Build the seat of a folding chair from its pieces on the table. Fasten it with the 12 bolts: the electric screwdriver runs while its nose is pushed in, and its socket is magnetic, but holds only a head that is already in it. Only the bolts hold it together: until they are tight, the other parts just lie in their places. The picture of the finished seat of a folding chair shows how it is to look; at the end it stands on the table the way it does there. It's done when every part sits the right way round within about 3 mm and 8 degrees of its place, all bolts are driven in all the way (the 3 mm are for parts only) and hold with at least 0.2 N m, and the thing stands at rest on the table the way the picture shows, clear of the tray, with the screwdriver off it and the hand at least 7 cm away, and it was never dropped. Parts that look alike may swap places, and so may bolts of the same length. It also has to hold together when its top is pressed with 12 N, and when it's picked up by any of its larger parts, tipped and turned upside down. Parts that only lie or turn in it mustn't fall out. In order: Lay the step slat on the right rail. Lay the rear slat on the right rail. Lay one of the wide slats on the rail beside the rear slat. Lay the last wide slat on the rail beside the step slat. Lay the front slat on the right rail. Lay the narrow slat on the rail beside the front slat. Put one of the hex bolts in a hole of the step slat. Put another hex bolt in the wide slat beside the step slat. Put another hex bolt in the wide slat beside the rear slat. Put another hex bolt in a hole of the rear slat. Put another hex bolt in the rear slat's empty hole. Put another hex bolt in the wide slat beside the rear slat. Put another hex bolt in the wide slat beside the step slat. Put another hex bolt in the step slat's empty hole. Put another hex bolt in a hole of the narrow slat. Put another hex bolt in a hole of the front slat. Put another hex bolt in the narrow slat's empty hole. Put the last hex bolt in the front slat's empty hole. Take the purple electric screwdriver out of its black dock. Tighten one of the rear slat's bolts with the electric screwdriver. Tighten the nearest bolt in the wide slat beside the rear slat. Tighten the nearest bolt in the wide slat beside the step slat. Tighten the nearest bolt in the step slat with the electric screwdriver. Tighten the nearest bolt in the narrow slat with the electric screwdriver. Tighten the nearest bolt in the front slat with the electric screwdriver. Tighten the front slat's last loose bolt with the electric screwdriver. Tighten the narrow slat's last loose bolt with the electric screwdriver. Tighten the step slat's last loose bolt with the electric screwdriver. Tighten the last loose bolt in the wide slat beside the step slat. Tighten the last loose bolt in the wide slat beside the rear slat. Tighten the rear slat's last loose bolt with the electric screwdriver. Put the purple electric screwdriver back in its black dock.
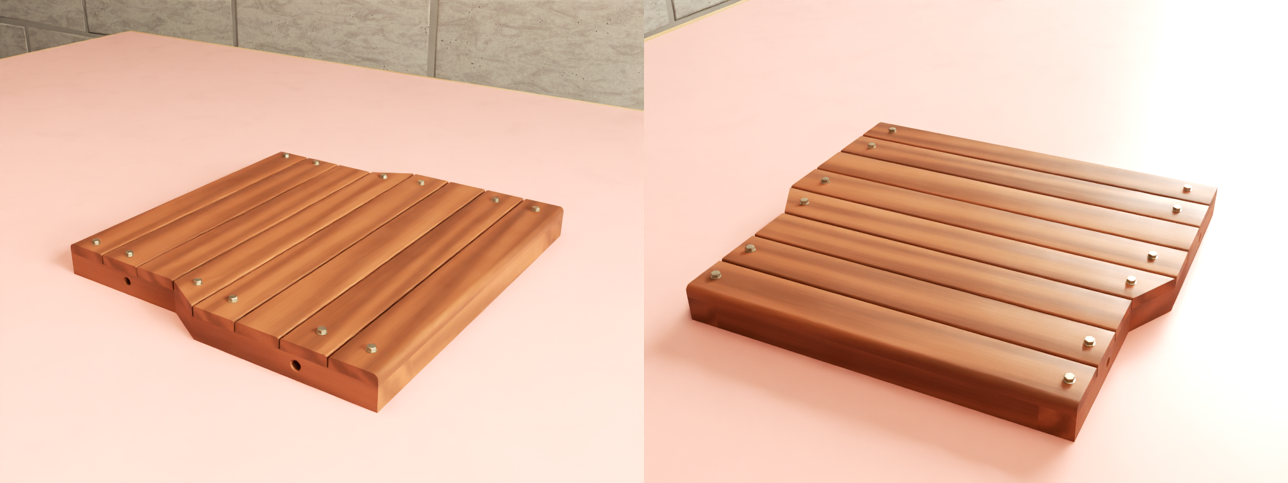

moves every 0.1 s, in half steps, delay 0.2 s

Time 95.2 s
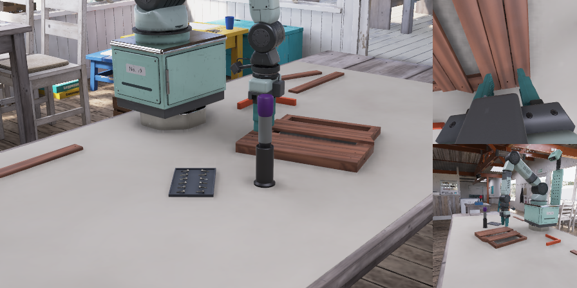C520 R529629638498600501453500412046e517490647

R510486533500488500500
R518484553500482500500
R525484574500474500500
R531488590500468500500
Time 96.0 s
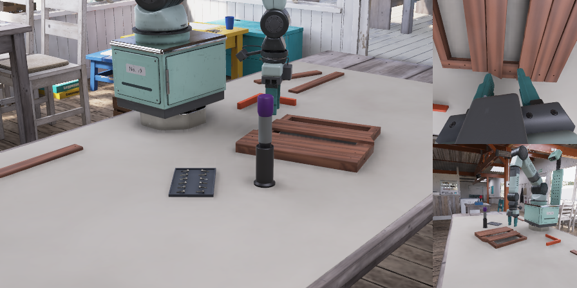C520 R537625662498600500481500402046e524486665

R539498599502464498500
R539502595500466498500
R539502595500468500500
R541500595500468500500
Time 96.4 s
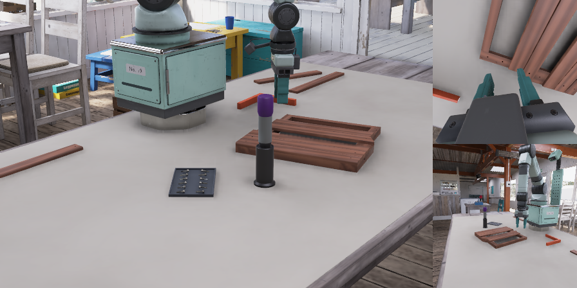C520 R545624683499600500507500400046e529485681

R541504597502470500500
R541508601502470500500
R539508595500472500500
R535506594500474500500
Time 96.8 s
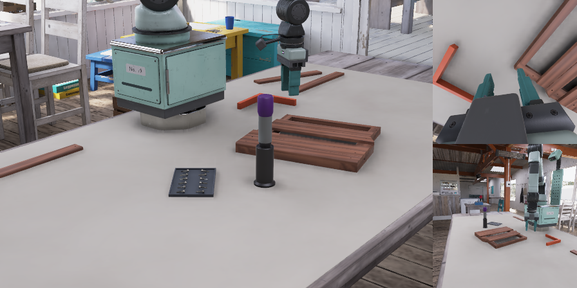C520 R553624704499600500530500404046e532487696

R531508592500476500500
R531510594502476498500
R531510598502476498500
R529510596500476500500
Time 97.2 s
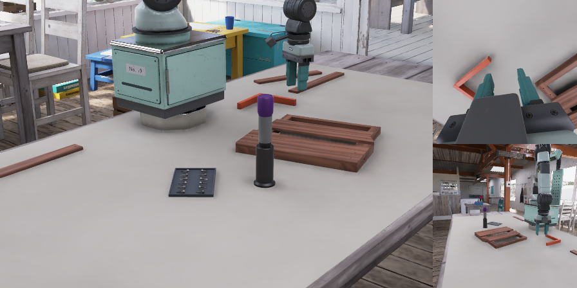C520 R559626721499600499545500411046e534491708

R525512600500478500500
R522514603500478500500
R518514603500480498500
R515514599502482498500
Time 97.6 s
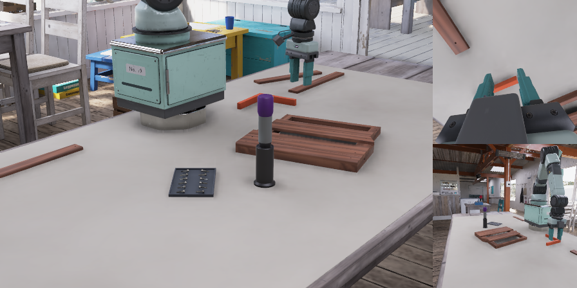C520 R566629745499600500562500421046e536497720

R513514597502482500500
R513514593500482500500
R510516576500486500500
R508518558502490500500
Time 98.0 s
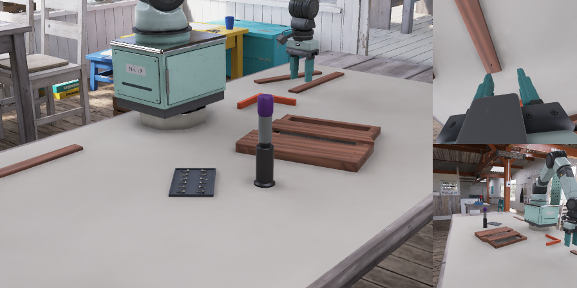C520 R569632766499600500572500431046e536505731

R504518532502494500500
R501514516500496498500
hold
hold
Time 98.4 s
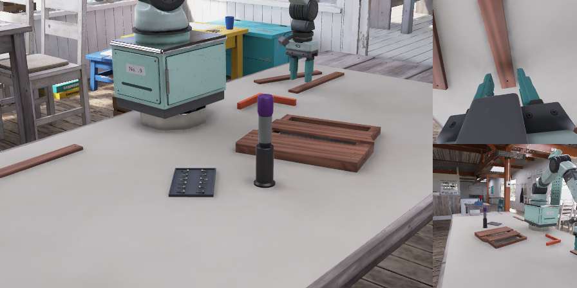C520 R570635776499600500577501436046e537513737

R502500498
hold
hold
hold
hold
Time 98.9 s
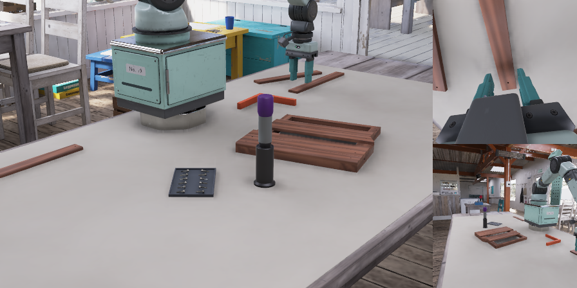C520 R570636777500600500577500436046e537513738

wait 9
R500502502
R504512504
R508522505
R511524507
R509522507
R504516504
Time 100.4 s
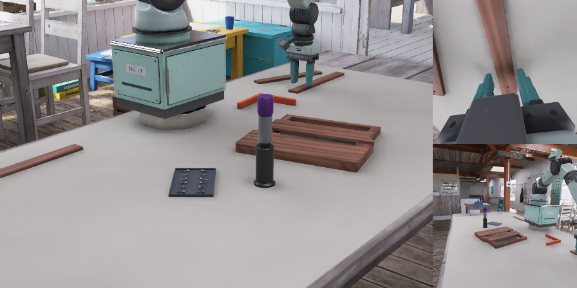C520 R571638777500600500577500436046e537516739

R502508502
hold
hold
hold
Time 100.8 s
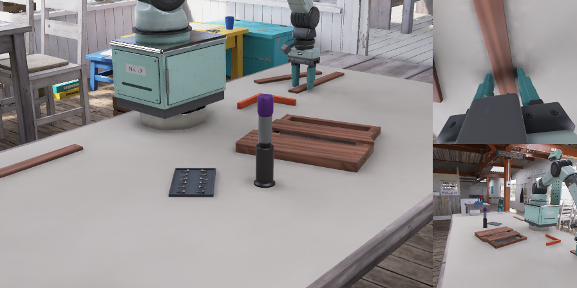C520 R572641778500600500577500436046e538520740

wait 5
R500500500500500500460
R500500500500500500460
R500500500500500500460
R500500500500500500460
R500500500500500500490
R500500500500500500490
